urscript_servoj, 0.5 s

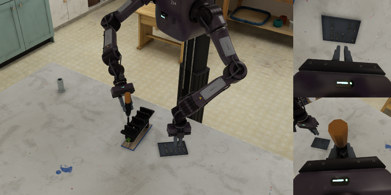R joints 55 16 -80 75 -34 -6 53, 528 162 235, 21 74 -64, 96 -26 1, 28. L joints 7 51 -22 83 -72 -36 147, 389 391 85, 0 -1 -100, -87 49 0, 12. Torso joints 889. Base. Camera 1302 1258 1332, -50 -62 -61, -78 62 1
servoj([0.9680, 0.2713, -1.3983, 1.3135, -0.5856, -0.1069, 0.9196]) # right
rq_move(191) # right
servoj([0.1184, 0.8979, -0.3781, 1.4415, -1.2502, -0.6289, 2.5633]) # left
rq_move(227) # left
set_torso([0.889])
set_base([0.000, 0.000, 0.0000])

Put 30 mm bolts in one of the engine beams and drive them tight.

servoj([0.9618, 0.2669, -1.4033, 1.2959, -0.5827, -0.0986, 0.9104]) # right
rq_move(254) # right
servoj([0.1208, 0.8971, -0.3786, 1.4391, -1.2521, -0.6288, 2.5628]) # left
set_base([0.000, 0.000, 0.0003])
